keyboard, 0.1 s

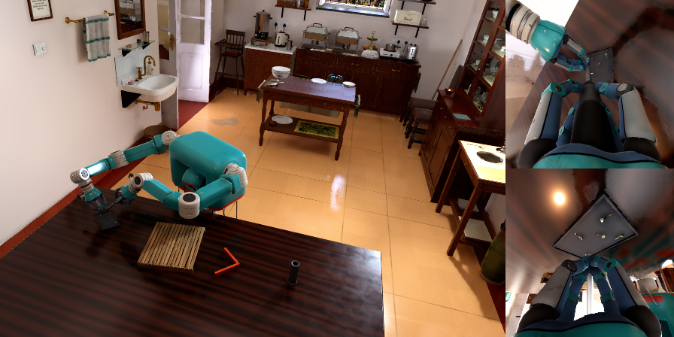R -691 1242 1649, 49 86 -13, 77 -36 53, 0, tips 0 -6 125, 6 0 124, 0 5 123, -6 0 123. L -585 1150 1620, -65 73 20, 36 7 93, 22, tips 0 19 123, 19 0 122, 0 -16 122, -16 0 122. Base. Camera 2069, 4 49 87, 100 -8 0

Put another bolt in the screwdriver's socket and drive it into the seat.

L> a1 f1 s1 x15 index 0 0 1
